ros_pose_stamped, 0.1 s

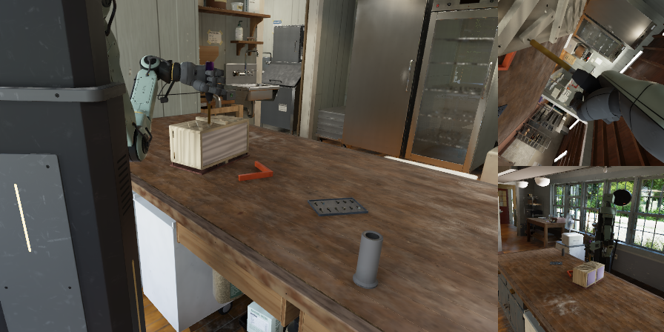R 538 -266 317, -57 -82 -11, 82 -57 -5, 0, tips 44 76 123, 26 49 79, 7 48 78, -13 44 72. Base. Camera -622 -312 425, 95 -3 -32, -3 -100 2
pose: {position: {x: 0.5380, y: -0.2657, z: 0.3174}, orientation: {x: 0.651, y: 0.360, z: -0.600, w: 0.294}}
gripper: {position: 0.0000}
thumb: {thumb_x: 0.0441, thumb_y: 0.0755, thumb_z: 0.1234}
index: {index_x: 0.0263, index_y: 0.0486, index_z: 0.0788}
middle: {middle_x: 0.0070, middle_y: 0.0482, middle_z: 0.0784}
ring: {ring_x: -0.0133, ring_y: 0.0441, ring_z: 0.0717}
base: {forward: 0.0000, left: 0.0000, turn_left: 0.000}

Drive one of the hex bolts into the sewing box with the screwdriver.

pose: {position: {x: 0.5399, y: -0.2657, z: 0.3088}, orientation: {x: 0.633, y: 0.356, z: -0.620, w: 0.297}}
thumb: {thumb_x: 0.0432, thumb_y: 0.0781, thumb_z: 0.1217}
index: {index_x: 0.0277, index_y: 0.0554, index_z: 0.0706}
middle: {middle_x: 0.0071, middle_y: 0.0551, middle_z: 0.0693}
ring: {ring_x: -0.0142, ring_y: 0.0529, ring_z: 0.0657}
